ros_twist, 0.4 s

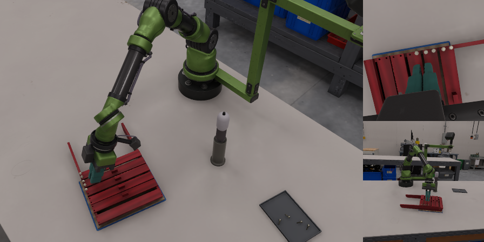R 548 143 76, 33 -8 -94, -25 -97 0, 6. Camera 744 731 910, -45 -51 -73, -75 67 0

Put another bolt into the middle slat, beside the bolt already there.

twist: {linear: {x: 0.000, y: 0.000, z: -0.029}, angular: {x: 0.00, y: 0.00, z: 0.00}}
gripper: {position: 0.000}
